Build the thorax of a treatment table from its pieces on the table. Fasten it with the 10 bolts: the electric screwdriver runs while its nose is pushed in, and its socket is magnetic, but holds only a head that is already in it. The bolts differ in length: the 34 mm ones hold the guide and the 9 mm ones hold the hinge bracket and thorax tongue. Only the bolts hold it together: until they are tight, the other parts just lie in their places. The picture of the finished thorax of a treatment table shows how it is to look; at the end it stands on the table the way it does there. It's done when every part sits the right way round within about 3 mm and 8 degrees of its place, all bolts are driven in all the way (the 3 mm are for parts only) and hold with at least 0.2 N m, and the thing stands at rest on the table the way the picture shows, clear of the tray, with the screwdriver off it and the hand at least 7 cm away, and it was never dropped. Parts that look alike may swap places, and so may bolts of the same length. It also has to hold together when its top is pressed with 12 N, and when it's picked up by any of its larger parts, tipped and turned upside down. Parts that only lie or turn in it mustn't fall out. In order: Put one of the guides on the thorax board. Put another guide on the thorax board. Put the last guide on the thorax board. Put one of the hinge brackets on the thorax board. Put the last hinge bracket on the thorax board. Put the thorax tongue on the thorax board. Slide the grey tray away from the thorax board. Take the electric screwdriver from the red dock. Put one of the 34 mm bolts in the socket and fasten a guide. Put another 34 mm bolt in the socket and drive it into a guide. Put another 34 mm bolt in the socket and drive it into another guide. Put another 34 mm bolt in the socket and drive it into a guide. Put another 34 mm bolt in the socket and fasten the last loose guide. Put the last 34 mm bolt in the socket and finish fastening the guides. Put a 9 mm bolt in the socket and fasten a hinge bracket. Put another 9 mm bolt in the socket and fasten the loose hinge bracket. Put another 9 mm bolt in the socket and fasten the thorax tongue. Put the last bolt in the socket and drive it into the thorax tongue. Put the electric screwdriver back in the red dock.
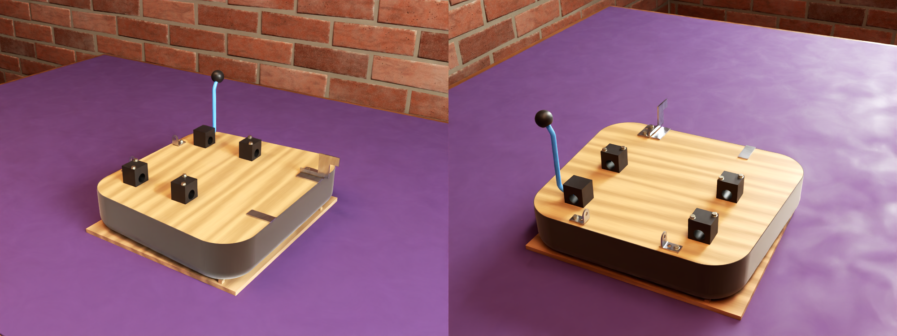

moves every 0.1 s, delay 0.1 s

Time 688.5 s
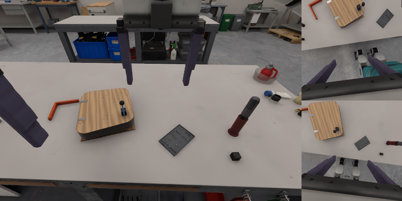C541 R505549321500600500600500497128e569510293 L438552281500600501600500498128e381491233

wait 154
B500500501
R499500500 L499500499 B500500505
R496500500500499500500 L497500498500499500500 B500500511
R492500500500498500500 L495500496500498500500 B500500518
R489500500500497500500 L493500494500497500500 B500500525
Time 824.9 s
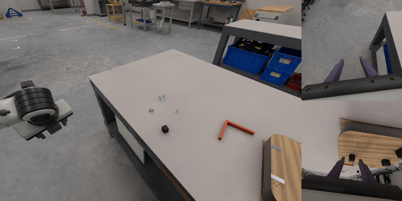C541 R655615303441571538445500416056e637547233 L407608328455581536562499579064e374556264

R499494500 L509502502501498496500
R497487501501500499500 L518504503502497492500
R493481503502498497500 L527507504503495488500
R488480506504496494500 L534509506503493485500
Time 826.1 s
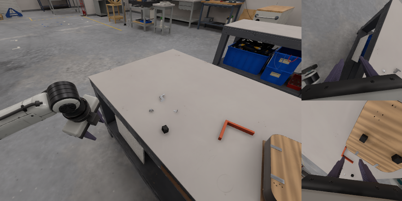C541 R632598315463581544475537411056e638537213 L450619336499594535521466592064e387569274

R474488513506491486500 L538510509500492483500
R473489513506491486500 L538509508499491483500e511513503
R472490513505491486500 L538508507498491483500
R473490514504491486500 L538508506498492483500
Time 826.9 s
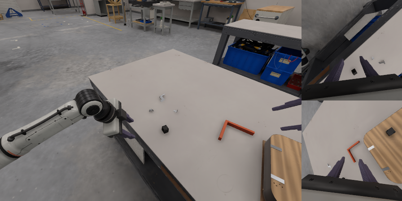C541 R608588328487586549522551417056e638539223 L485626343537587533479473594064e400583276

R474488516503491486500 L537507507495492483500
R474488516502490485500e496505535 L537507507494493484500
R474488514502490485500 L537507507494493484500
R476490512502492487500 L535506506495494485500
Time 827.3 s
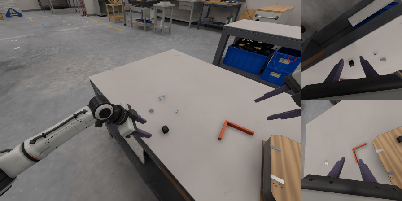C541 R596584334499586552545546423056e637543238 L501630346554578530463489592064e408589276

R479492510501493488500 L531506504495495487500
R486493508500495492500e493499522 L522503504497496491500
R492496505500497496500 L511501503499498495500e505506501
Re499498504 L504500501500499498500
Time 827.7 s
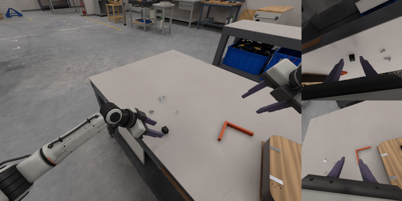C541 R590581338506585553556541428056e634545249 L512632348563571530458500591064e414594276

hold
hold
R500501499500500500500
hold
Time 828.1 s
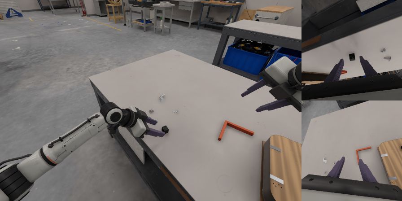C541 R590581338507585553556540428056e634543249 L512632348564571530457500590064e414593276

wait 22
L500500500500500500494
L502501501
L504504503500500500478
L507508504500499500500
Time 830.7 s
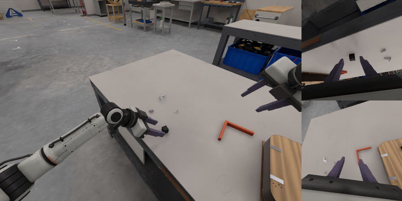C541 R590581338507585553556540428056e634543249 L513633348563571530457500590064e415594276

L510510504500499500471
L510511504
L510510505
L508509505
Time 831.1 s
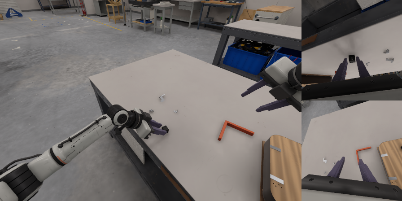C541 R590581338507585553556540428056e634543249 L517637350563571530456501590035e420595277

L507508503
L505506503
L504504502
L502501502
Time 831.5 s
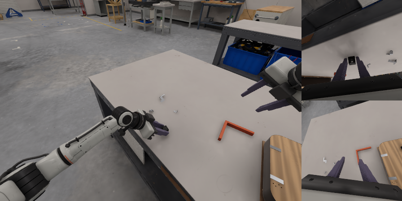C541 R590581338507585553556540428056e634543249 L520640352563571530456501590035e423595278

hold
hold
L500500500500499500465
hold
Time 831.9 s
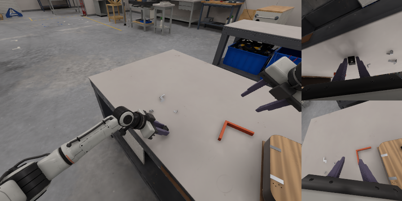C541 R590581338507585553556540428056e634543249 L520640352563571531456500590035e423595278

hold
hold
hold
hold
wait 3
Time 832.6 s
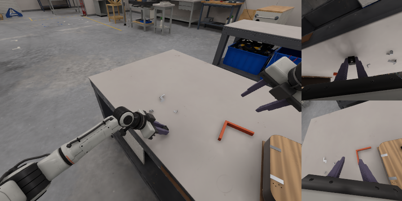C541 R590581338507585553556540428056e634544249 L520640352563571531456500590027e423596278

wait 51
L500498500
L500494500
L501486500501502500500
L503479499503504501500
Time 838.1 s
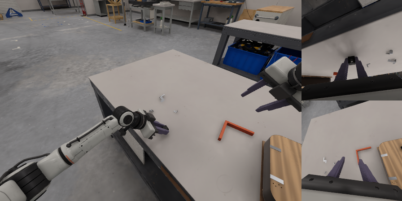C541 R590581338507585553556540428056e634544249 L520638352563571531456500590027e423595278

L509479497509509503500
L515483495514516506500
L519487495519520507500e503489511
L521491494521523508500
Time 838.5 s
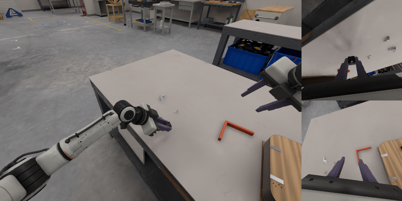C541 R590581338507585553556540428056e634543249 L525630350564570531474482595027e423591282

L520493493523524508500
L519493492523525508500
L518494491523525509500
L517495491523524509500
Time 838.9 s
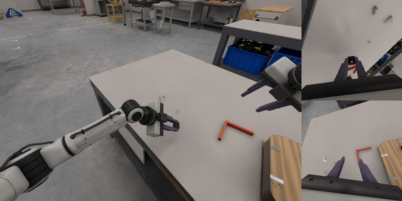C541 R590581338507585553556540428056e634544249 L533626347567568531513449585027e425587286

L516497491524524509500
L514498491524525509500e502488509
L513498490523525509500
L511500489523524510500
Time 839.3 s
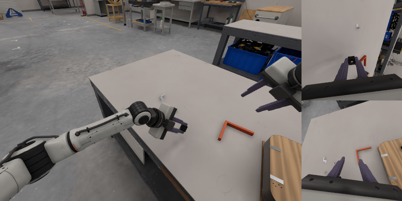C541 R590581338507585553556540428056e634544249 L540625343569566530548428549027e426583289

L509501489524524510500
L508501490524524509500
L506503491523525509500
L506504491523525510500e501486509
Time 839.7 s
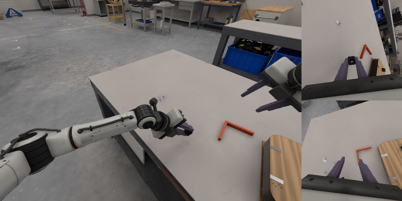C541 R590581338507585553556540428056e634544249 L544626338570566528569427499027e427579292

L504505492523524510500
L502505491523524510500
L500505492523524510500
L498507493523525510500e499484507
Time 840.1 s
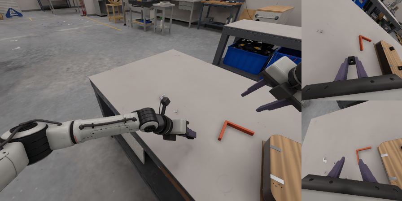C541 R590580338507585553556540428056e634543249 L546628335570567526569448449027e427573295

L496508494523525510500
L495509495522524510500
L494511495520521509500
L494513497517518508500
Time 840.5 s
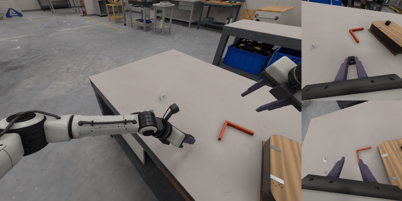C541 R590580338507585553556540428056e634543249 L544632332569569523548481414027e426567297

L496514499512513506500
L498515499506507503500e504498501
L499514500503503501500
L499511500
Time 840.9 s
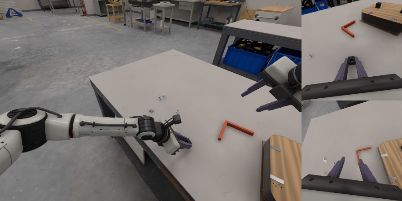C541 R590581338507585553556540428056e634543249 L542638331567570523534499406027e427567298

L500506499
L500502500
L501502500
hold
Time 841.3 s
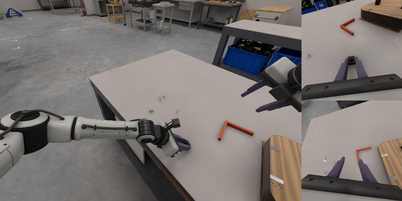C541 R590581338507585553556540428056e634544249 L542640332567570523533499406027e428567297

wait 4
L500502500500500500515
L500502500500500500511
hold
hold
hold
L501500500
